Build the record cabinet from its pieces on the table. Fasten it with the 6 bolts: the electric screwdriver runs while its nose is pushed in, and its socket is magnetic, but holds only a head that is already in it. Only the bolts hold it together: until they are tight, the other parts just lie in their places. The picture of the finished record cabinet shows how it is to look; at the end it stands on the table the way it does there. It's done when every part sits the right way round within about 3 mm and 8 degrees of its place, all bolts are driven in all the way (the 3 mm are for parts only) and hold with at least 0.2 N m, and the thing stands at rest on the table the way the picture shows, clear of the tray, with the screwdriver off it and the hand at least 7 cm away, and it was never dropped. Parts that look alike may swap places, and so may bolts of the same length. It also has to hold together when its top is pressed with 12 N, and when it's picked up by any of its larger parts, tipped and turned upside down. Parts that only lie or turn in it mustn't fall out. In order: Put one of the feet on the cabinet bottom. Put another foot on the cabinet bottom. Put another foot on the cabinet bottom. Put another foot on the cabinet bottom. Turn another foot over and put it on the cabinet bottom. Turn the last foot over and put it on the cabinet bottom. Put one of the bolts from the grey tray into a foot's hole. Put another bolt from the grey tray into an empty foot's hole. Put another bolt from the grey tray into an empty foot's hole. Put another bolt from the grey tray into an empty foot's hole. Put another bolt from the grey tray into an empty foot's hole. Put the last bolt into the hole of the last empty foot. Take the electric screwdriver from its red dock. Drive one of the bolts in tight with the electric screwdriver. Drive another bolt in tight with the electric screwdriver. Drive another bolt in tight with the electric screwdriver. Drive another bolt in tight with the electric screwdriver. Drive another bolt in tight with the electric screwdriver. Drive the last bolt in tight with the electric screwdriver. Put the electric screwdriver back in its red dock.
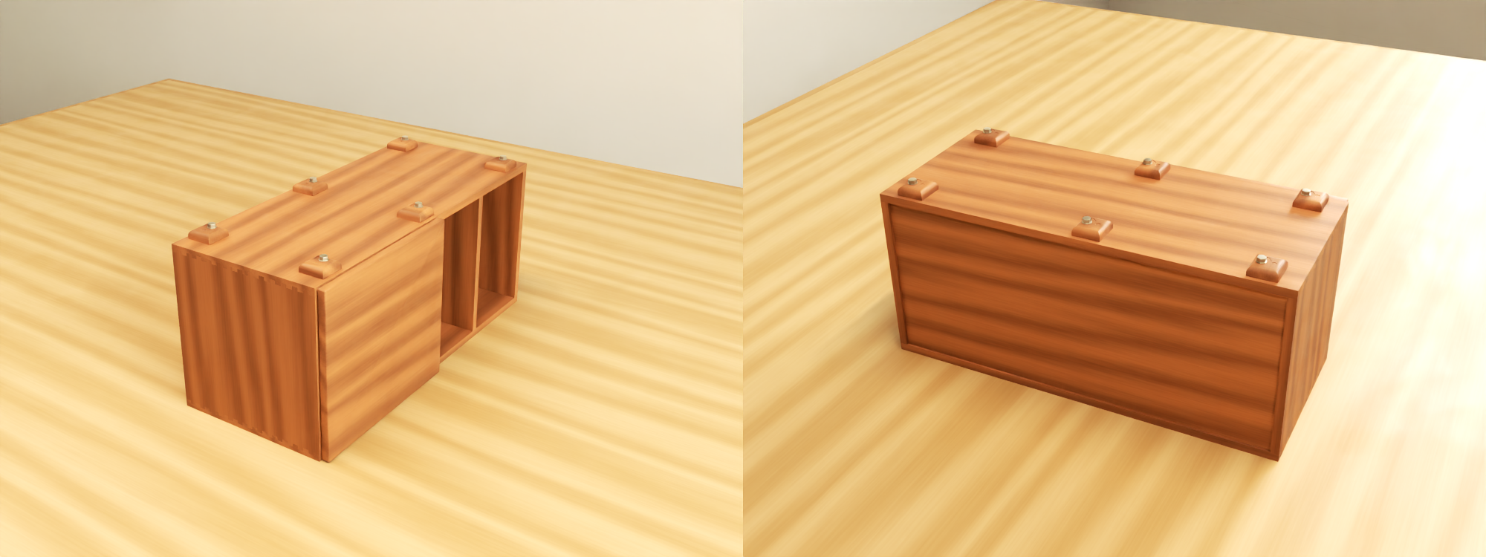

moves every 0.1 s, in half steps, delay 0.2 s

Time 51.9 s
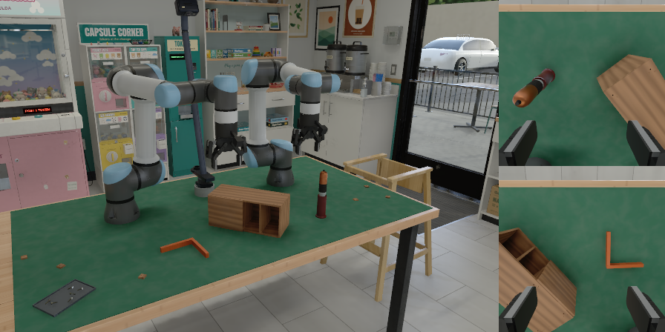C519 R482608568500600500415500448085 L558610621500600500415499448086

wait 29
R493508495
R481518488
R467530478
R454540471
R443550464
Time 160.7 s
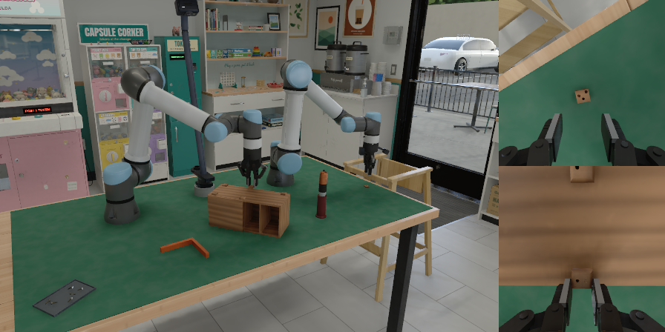C519 R504649634500600500406500535020 L653668729500600500502500400040

R502506499
R500504500
R500504500
R500504500
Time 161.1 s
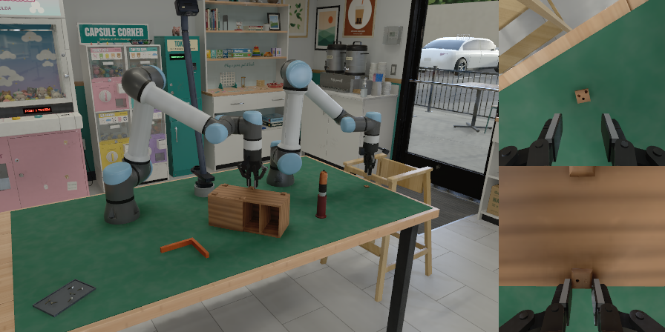C519 R504650635500600500406500535020 L653668729500600500502500400040

R500504500
R500504500
R500504500
R500504500
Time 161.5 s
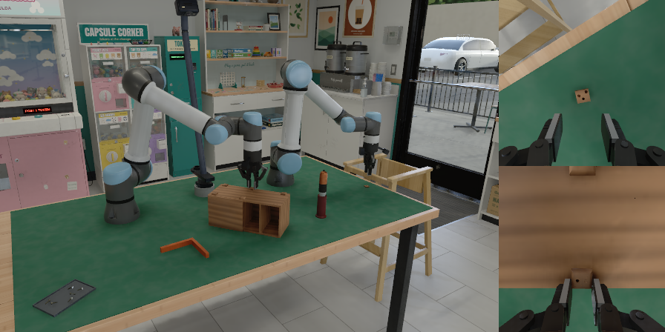C519 R504651635500600500406500535020 L653668729500600500502500400040

R500504500
R500506500
R500508500
R500500500
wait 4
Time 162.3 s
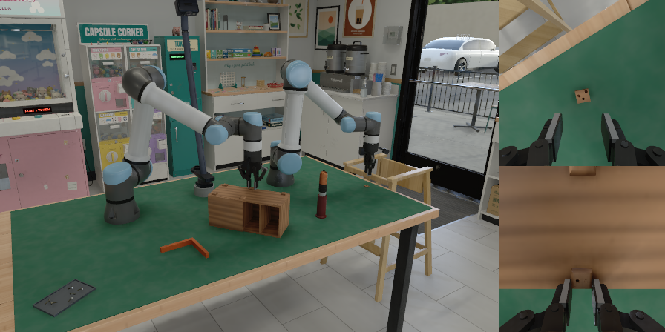C519 R504651635500600500406500535020 L653668729500600500502500400040

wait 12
R500500500500500500515 L500502500500504500494
R500500500500500500512 L500504500500510500500
R500494500 L501506497500520500500
R500482500 L502510495500530500500
R500468500500502496500 L502514495500540500500
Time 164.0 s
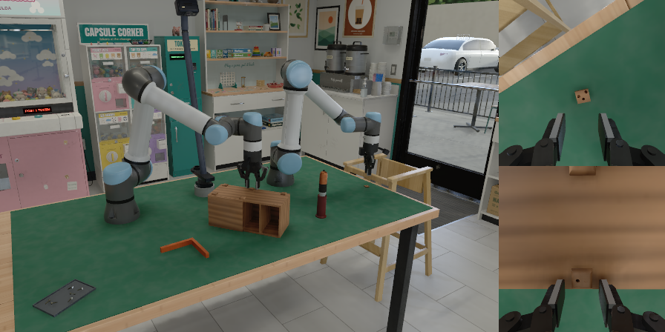C519 R504651635500600500406500535031 L653668729500600500499500400034

R503460498497510486500 L500518496500550500500
R508454493494520473513 L501520493500556500500
R515452489494530462500 L501520493500560500500
R522452483496534452500 L502520495500560500500
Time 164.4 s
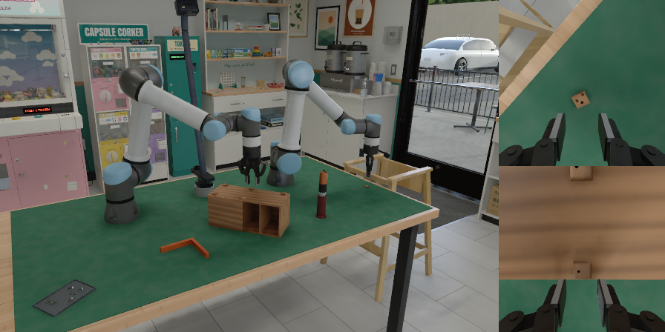C519 R504645634505600499408505538032 L654671728500600500470500405034

R527454478500536447500 L502520495500560500500
R529456474502536446500 L500522496500558500500
R531456473504534447500 L500520496499556498500
R534458474508532445500 L500520496500554500500
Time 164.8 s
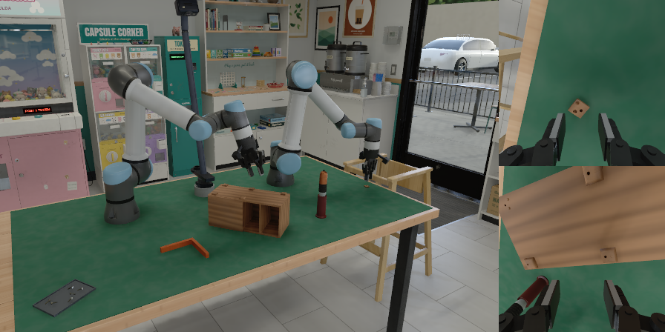C519 R509635631536593491426534558045 L654676726500600500431500428034

R535462473512530445500 L500518496500548500500
R537466472514528444500 L501516497500540500500
R542468472514524444500 L501512497500532500500
R542476474515520445500 L500510500500524500500
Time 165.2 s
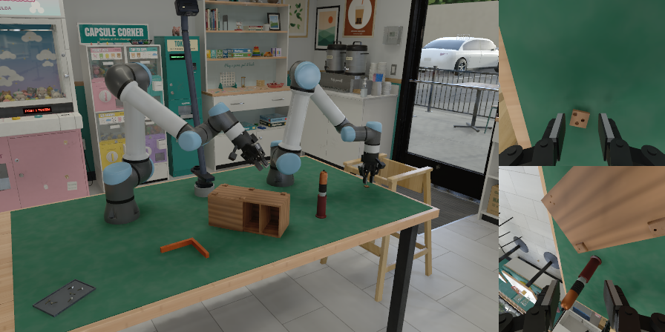C519 R515626625566573484460552576045 L654680725500600500408500461034

R543486475517516449500 L500512500499514498500
R539494480514512460500 L500512500
R538504485509508472500 L500506500500500500500
R535510489505504481500
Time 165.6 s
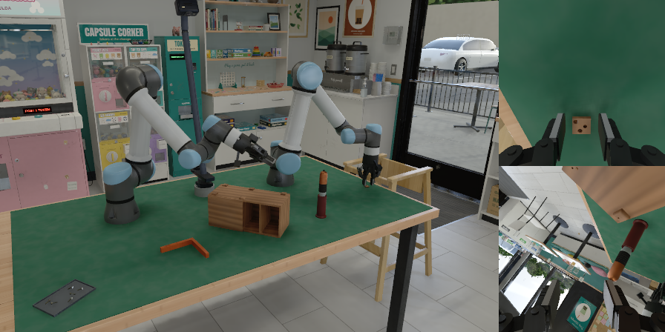C519 R524620620587545479494551586045 L654682725500600499402500478034

R528512493 L500500500
R519508496
R509504500
hold
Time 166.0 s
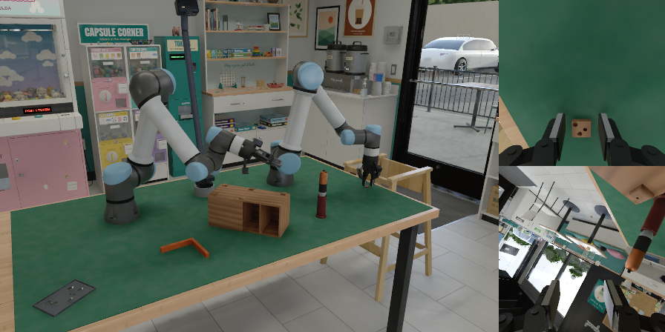C519 R531621617591534477504547588045 L654683725500600499402500479034

hold
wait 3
L500504500
L502508499
L502508499
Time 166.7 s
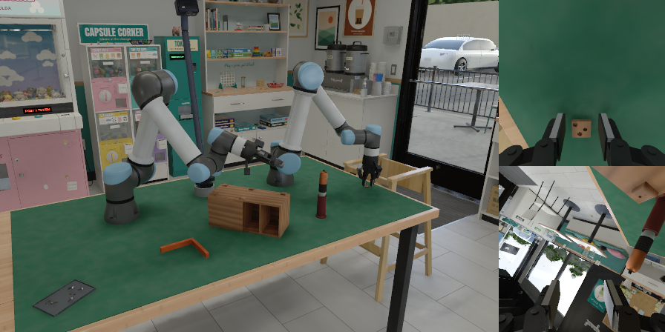C519 R532621617591534478504547588045 L654683725500600499402500478034

L500506500
L500506500
hold
L500504500
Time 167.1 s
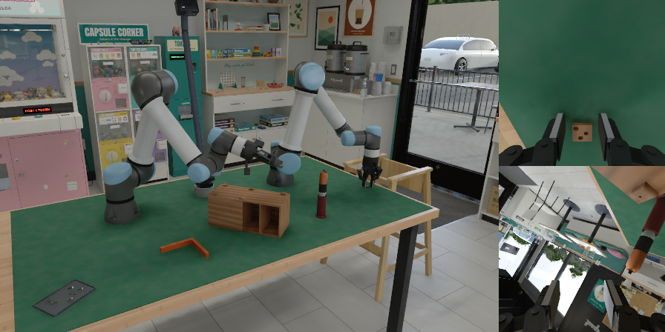C519 R532621617591534478504547588045 L654685725500600499402500478034

L500504500
L500504500
L500504500
L500506500
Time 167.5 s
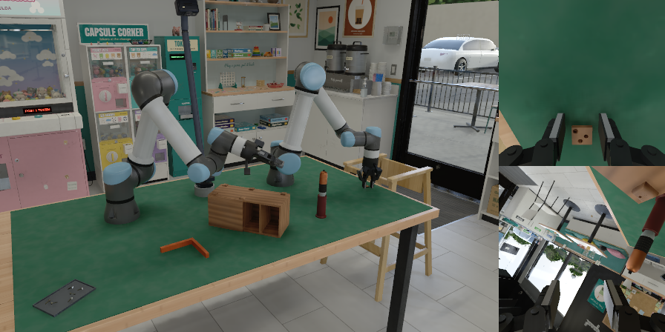C519 R532621617591534478504547588045 L654686725500600499402500478035

L500500500
hold
hold
hold
hold
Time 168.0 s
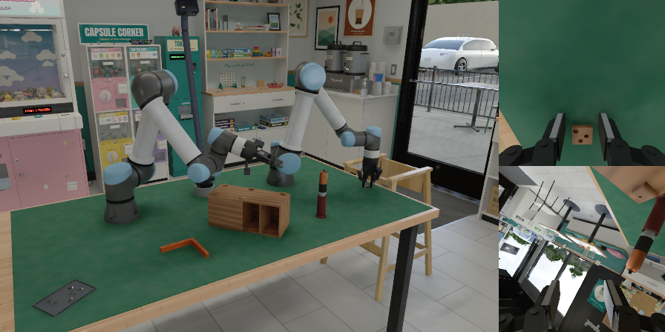C519 R532621617591534478504547588045 L654686725500600499402500478034

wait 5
L500500500500500500490
hold
hold
hold
hold
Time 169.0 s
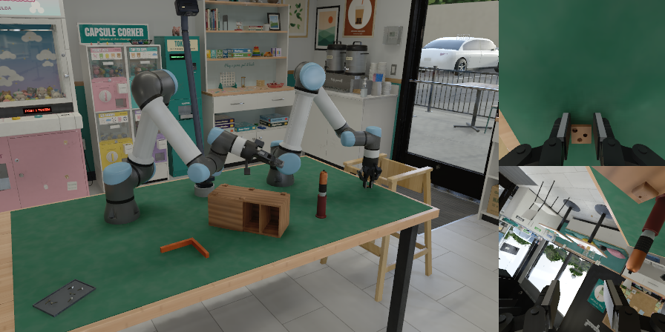C519 R532621617591534478504547588045 L654685725500600499402500478025

L500502500500498500496
hold
hold
L499502498500502500493
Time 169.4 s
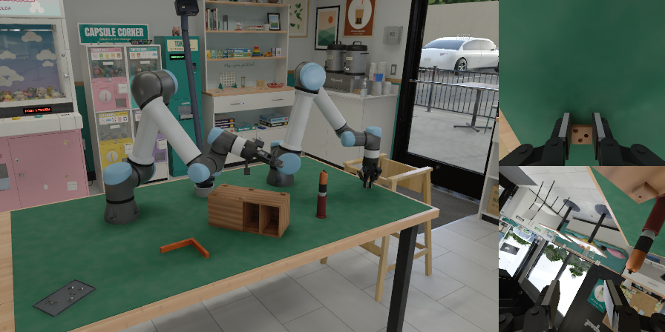C519 R532621617591534478504547588045 L654686725500600499402500478021

hold
hold
L500492500
L500476500
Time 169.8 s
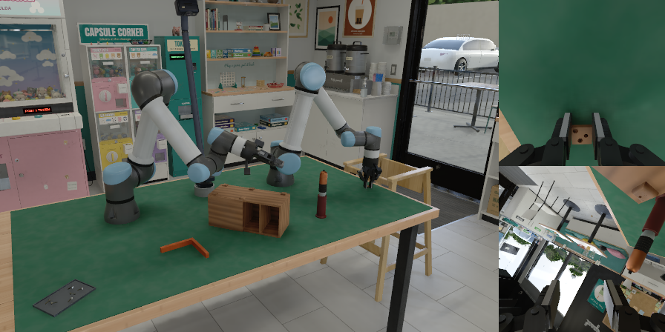C519 R532621617591534478504547588045 L654686725500600500402500478020

L500456496500498504500
L498442488502496512500
L495444459506494519500
L493454426509492527500
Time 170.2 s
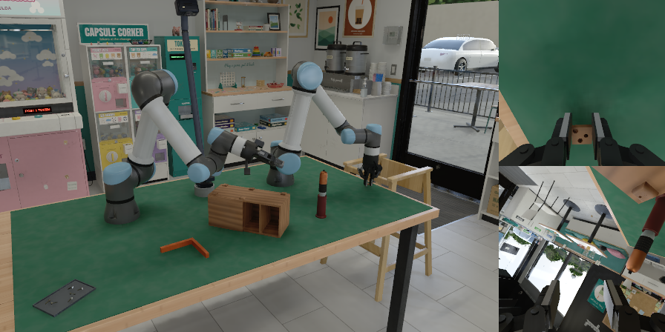C519 R532621617591534477504547588045 L654681724499600500403499478020

L488470406509490532500
R500500500 L484484399507490533500
L478492397509490532500
L475494395509490532500
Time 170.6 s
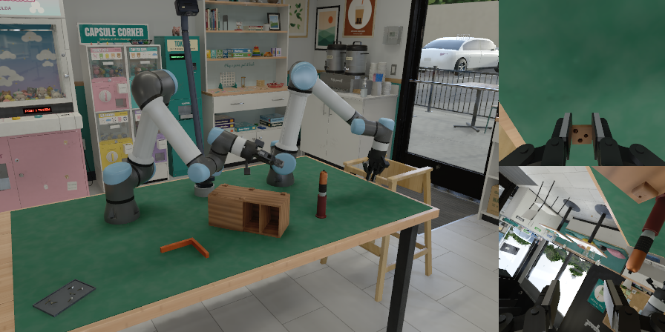C519 R532621617591534477504547588045 L652671711482598505405484471020

L471490397509492532500
L469488400509492532500
L463484402511490531500
L457480405512490533500
